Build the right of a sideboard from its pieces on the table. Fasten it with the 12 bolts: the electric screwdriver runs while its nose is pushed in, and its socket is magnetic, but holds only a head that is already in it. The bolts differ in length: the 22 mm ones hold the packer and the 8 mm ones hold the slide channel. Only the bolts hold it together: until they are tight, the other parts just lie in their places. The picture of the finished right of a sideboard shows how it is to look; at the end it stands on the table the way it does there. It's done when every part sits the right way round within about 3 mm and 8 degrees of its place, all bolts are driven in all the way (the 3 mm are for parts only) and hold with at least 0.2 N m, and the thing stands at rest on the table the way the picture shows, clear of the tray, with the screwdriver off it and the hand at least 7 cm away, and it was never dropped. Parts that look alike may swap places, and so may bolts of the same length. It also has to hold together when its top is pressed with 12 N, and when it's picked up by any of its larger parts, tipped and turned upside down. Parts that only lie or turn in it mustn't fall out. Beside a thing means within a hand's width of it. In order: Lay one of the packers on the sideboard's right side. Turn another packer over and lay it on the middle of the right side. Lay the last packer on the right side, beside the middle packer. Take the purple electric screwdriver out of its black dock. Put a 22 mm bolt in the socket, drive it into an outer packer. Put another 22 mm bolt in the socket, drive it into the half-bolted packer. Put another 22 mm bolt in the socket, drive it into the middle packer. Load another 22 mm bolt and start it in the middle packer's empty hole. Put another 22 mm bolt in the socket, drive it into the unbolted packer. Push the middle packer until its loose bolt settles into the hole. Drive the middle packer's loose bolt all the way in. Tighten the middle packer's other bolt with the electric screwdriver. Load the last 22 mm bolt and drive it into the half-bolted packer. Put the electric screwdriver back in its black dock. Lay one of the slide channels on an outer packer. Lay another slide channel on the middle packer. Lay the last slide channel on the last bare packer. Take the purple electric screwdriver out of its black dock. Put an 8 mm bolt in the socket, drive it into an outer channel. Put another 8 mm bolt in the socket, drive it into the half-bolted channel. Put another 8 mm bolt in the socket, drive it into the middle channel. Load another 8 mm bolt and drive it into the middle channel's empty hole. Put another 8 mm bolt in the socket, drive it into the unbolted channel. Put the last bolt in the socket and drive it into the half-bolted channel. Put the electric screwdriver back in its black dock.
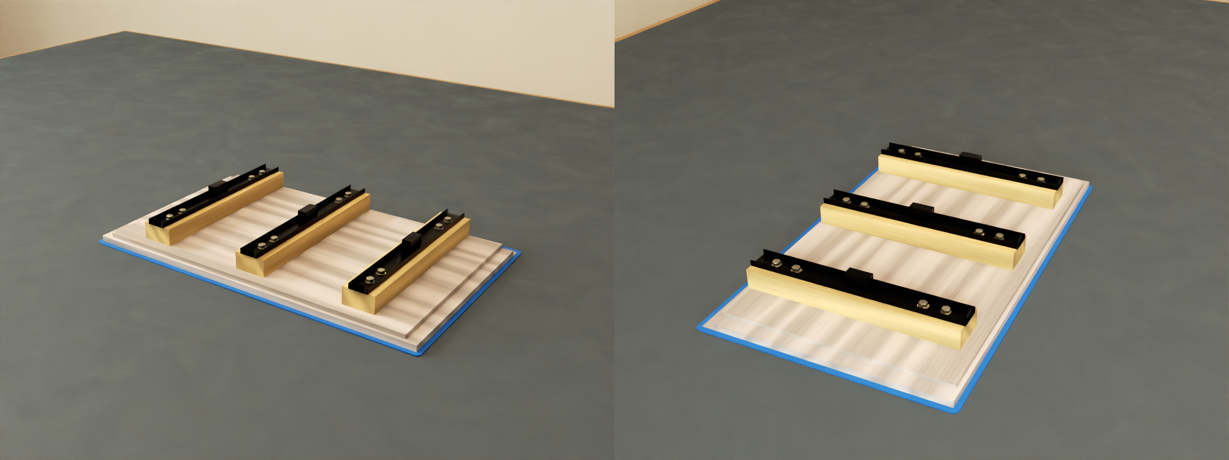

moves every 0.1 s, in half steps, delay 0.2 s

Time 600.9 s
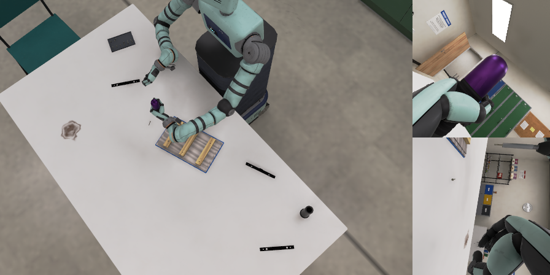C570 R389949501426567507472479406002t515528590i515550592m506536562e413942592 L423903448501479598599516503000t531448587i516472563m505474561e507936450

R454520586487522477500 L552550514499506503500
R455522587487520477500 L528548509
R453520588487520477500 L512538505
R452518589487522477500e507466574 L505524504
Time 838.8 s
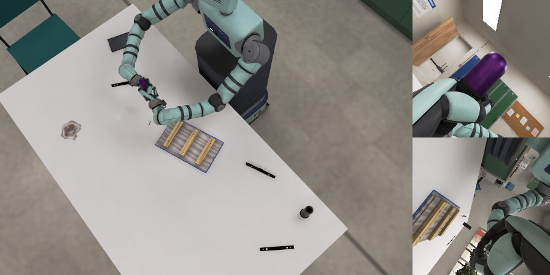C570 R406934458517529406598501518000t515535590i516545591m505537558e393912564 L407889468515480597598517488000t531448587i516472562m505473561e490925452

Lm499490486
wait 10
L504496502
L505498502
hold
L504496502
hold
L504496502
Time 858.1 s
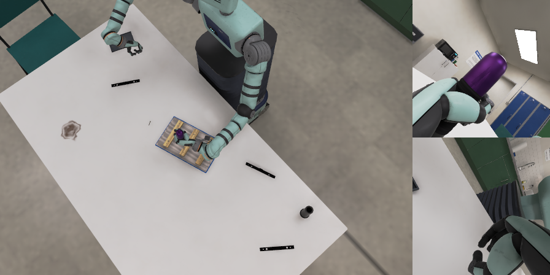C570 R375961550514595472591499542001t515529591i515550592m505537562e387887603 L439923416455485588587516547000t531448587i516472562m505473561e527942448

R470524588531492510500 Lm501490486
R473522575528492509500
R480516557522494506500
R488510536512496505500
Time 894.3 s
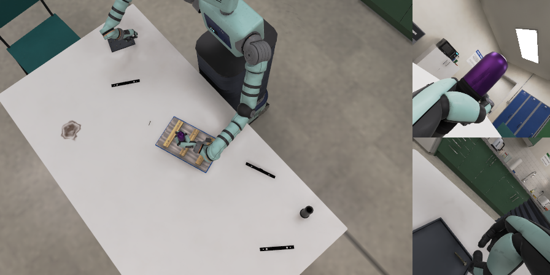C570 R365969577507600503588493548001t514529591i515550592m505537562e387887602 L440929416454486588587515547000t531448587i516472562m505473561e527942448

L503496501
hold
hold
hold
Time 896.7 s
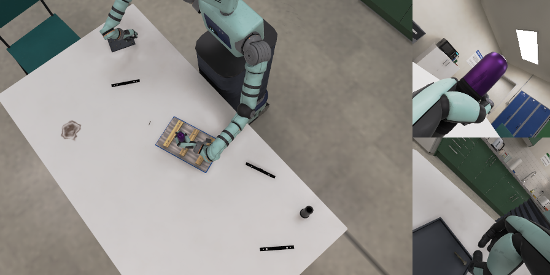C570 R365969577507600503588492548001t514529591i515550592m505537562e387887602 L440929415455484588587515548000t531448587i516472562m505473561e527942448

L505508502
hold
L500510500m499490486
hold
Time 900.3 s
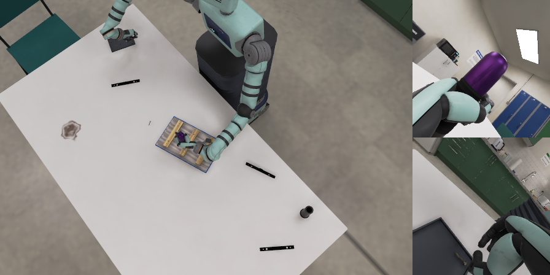C570 R365969577507600503588492548001t514529591i515550592m505537562e387887602 L440929415454485588587515548000t531448587i516472562m505473561e527942447

Lm499490486
hold
L501510502
hold
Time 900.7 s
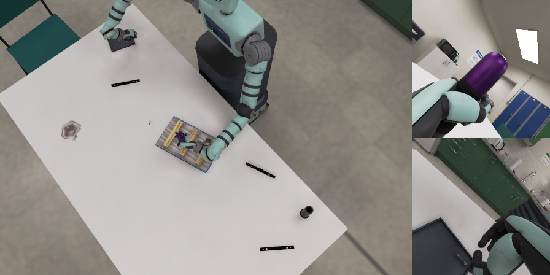C570 R365969577507600503588493548001t514529591i515550592m505537562e387887602 L440929415454485588587515548000t531448587i516472562m504473561e527942447

L503508501
hold
hold
hold
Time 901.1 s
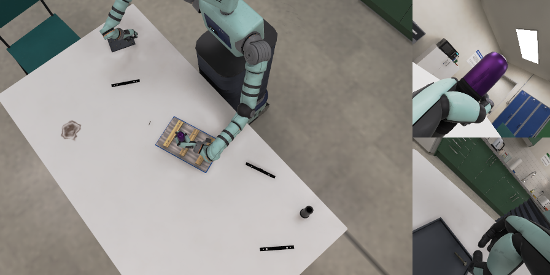C570 R365969577507600503588492548001t514529591i515550592m505537562e387887602 L440929415454485588587515548000t531448587i516472562m504473561e527942447

hold
hold
hold
hold
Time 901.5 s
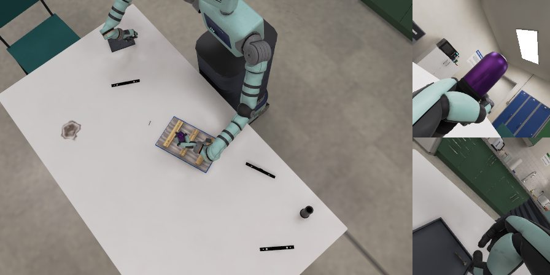C570 R365969577507600503588493548001t514529591i515550592m505537562e387887602 L440929415454485588587515548000t531448587i516472562m504473561e527942447

Lm500490486
hold
hold
hold
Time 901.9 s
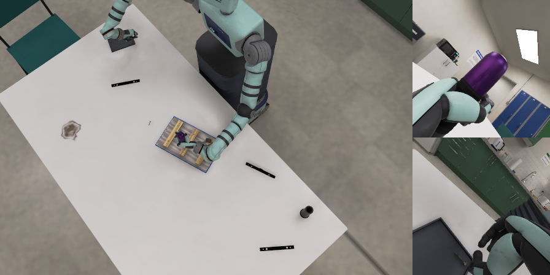C570 R365969577507600503588492548001t514529591i515550592m505537562e387887602 L440929415454485588587515548000t531448587i516472562m504473561e527942447

hold
hold
hold
hold
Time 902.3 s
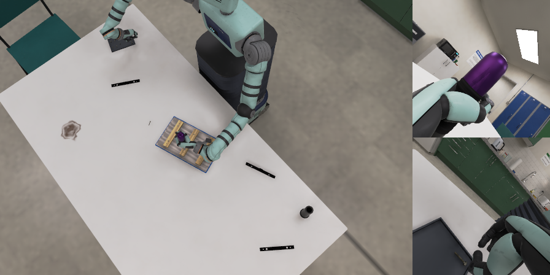C570 R365969577507600503588492548001t514529591i515550592m505537562e387887602 L440929415454485588587515548000t531448587i516472562m504473561e527942447

Lm501490486
hold
hold
hold
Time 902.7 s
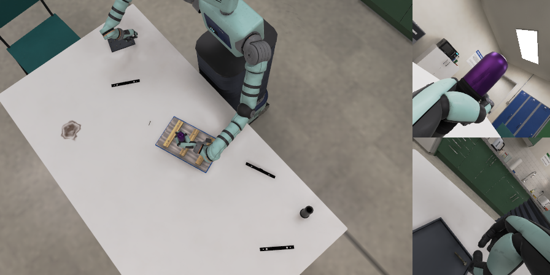C570 R365969577507600503588492548001t515529591i515550592m505537562e387887602 L440929415454485588587515548000t531448587i516472562m505473561e527942447

hold
hold
Lm500490486
L503504501
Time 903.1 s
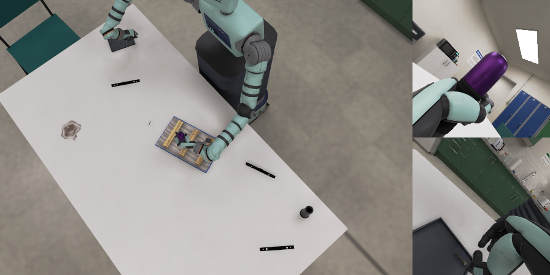C570 R365969577507600503588492548001t515529591i515550592m505537562e387887602 L440929415454485588587515548000t531448587i516472562m505473561e527942447

L503496501505500502500
L500494500m499490486
hold
hold
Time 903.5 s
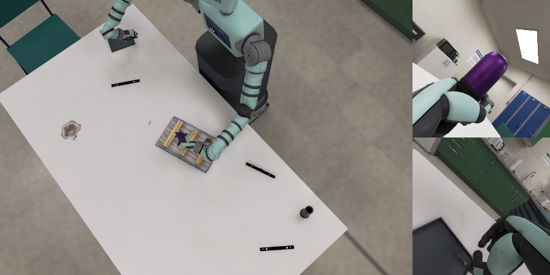C570 R365969577507600503588492548001t514529591i515550592m505537562e387887602 L440929415454485588587515548000t531448587i516472562m505473561e527942447

hold
hold
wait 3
Lm500490486
hold
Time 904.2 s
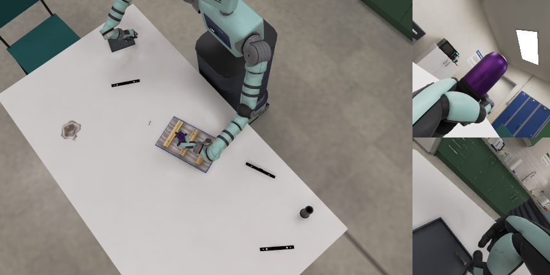C570 R365969577507600503588492548001t514529591i515550592m505537562e387887602 L440928415454484588587515548000t531448587i516472562m505473561e527942447

hold
hold
Lm501490486
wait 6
L501502502
L501506502503500501500
Lm500490486
L501506502
L501506502
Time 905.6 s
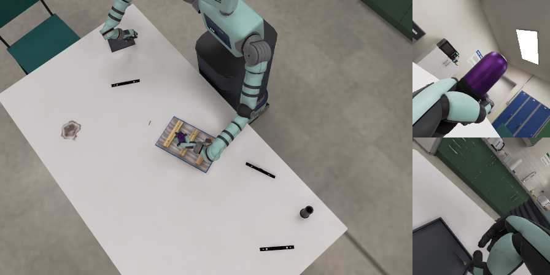C570 R365969577507600503588492548001t514529591i515550592m505537562e387887602 L440929415454485588587515548000t531448587i516472562m505473561e527942447

L501506502504500502500
L501508502m499490486
hold
hold
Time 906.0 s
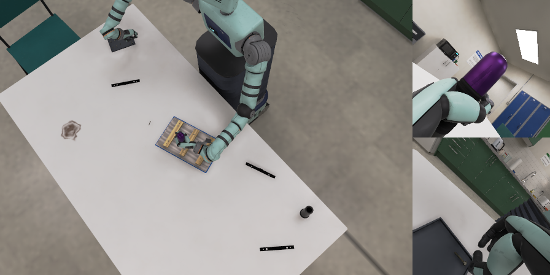C570 R365969577507600503588493548001t514529591i515550592m505537562e387887602 L440929415454485588587515548000t531448587i516472562m505473561e526941447

L502510499
hold
hold
hold
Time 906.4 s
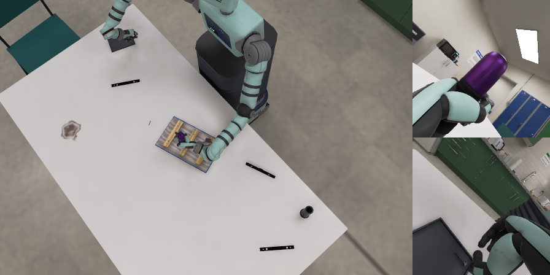C570 R365969577507600503588493548001t515529591i515550592m505537562e387887602 L440929415454486588587515548000t531448587i516472562m504473561e526941447

L502508499
hold
hold
L503510501
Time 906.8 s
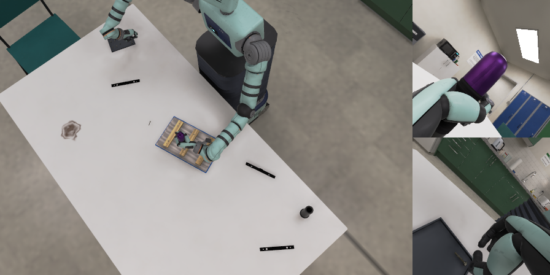C570 R365969577507600503588492548001t515529591i515550592m505537562e387887602 L440929415454486588587515548000t531448587i516472562m504473561e526941447

hold
Lm500490486
L502508499
hold
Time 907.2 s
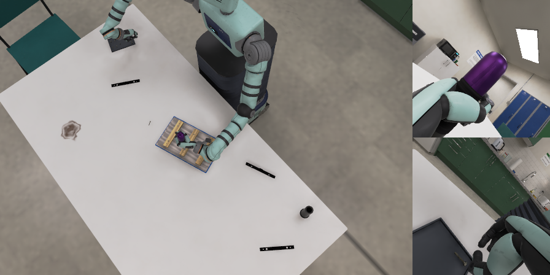C570 R365969577507600503588493548001t514529591i515550592m505537562e387887602 L440929415454486588587515548000t531448587i516472562m504473561e526941447

hold
L503510501
hold
hold
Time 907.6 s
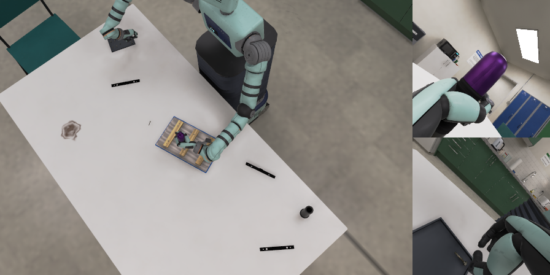C570 R365969577507600503588493548001t514529591i515550592m505537562e387887602 L440929415454486588587515548000t531448587i516472562m505473561e526941447

hold
hold
hold
hold
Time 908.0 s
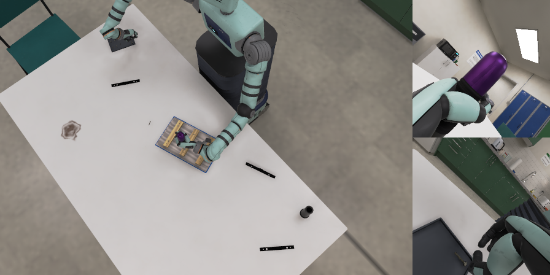C570 R365969577507600503588493548001t514529591i515550592m505537562e387887602 L440929415454486588587515548000t531448587i516472562m505473561e526941447

hold
hold
hold
hold
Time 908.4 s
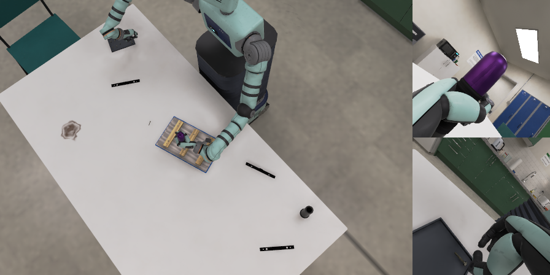C570 R365969577507600503588493548001t514529591i515550592m505537562e387887602 L440929415454486588587515548000t531448587i516472562m505473561e526941447

hold
hold
hold
hold
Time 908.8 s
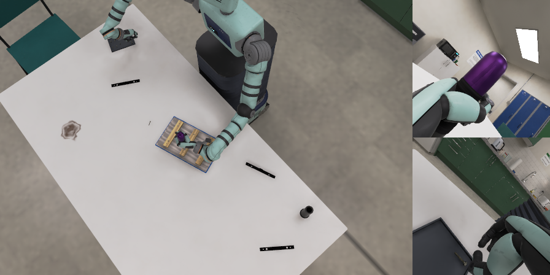C570 R365969577507600503588493548001t514529591i515550592m505537562e387887602 L440929415454486588587515548000t531448587i516472562m505473561e526941447

hold
hold
hold
hold
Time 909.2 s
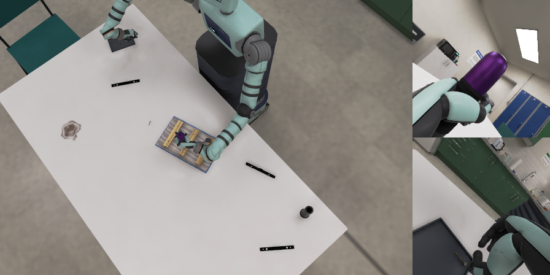C570 R365969577507600503588493548001t514529591i515550592m505537562e387887602 L440929415454486588587515548000t531448587i516472562m505473561e526941447

hold
hold
hold
L502510499
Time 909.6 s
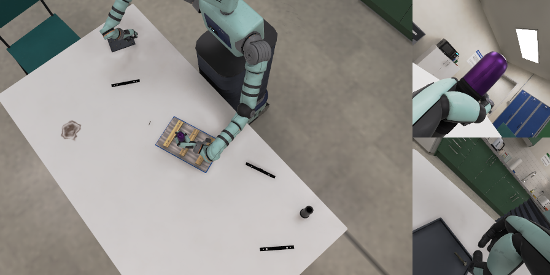C570 R365969577507600503588493548001t515529591i515550592m505537562e387887602 L440929415454486588587515548000t531448587i516472562m505473561e526941447

hold
hold
hold
hold
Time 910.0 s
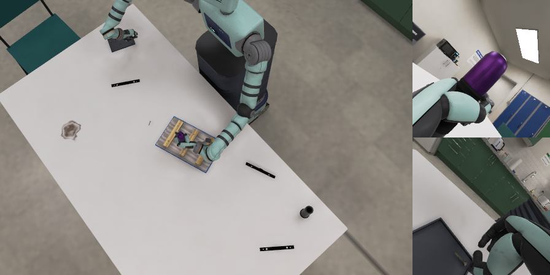C570 R365969577507600503588493548001t515529591i515550592m505537562e387887602 L440929415454486588587515548000t531448587i516472562m505473561e526941447

hold
hold
hold
hold
